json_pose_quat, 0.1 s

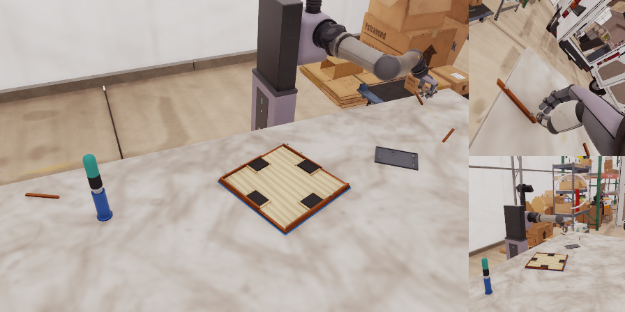R 451 -325 41, -1 1 -100, 91 -41 -1, 5, tips 14 34 102, 19 50 104, 5 52 103, -8 34 52. Base. Camera -856 -1493 914, 28 74 -61, 94 -35 0
{"arm": {"position": [0.451, -0.325, 0.041], "rotation": [0.006, -0.841, -0.541, 0.001], "gripper": 0.005, "thumb": [0.014, 0.034, 0.102], "index": [0.019, 0.050, 0.104], "middle": [0.005, 0.052, 0.103], "ring": [-0.008, 0.034, 0.052]}, "base": [0.000, 0.000, 0.000]}

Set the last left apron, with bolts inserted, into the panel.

{"arm": {"position": [0.452, -0.325, 0.042], "gripper": 0.001, "thumb": [0.014, 0.036, 0.101], "index": [0.019, 0.048, 0.104], "middle": [0.005, 0.050, 0.103], "ring": [-0.008, 0.034, 0.049]}}
